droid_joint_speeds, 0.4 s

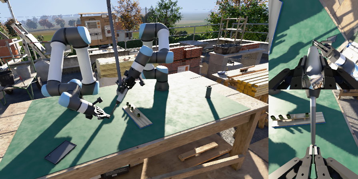R joints -18 6 130 115 43 62, 488 -233 116, -1 77 -64, 100 1 0, 2. L joints 28 13 98 130 60 69, 487 -98 270, 2 -57 -82, 57 -67 48, 32. Camera 1313 -318 676, -85 29 -43, 35 94 -5

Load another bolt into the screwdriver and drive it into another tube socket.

[0.10, -0.07, -0.04, 0.10, 0.20, 0.21, 1.00, 0.00, 0.00, 0.01, 0.03, -0.01, -0.32, 0.74]
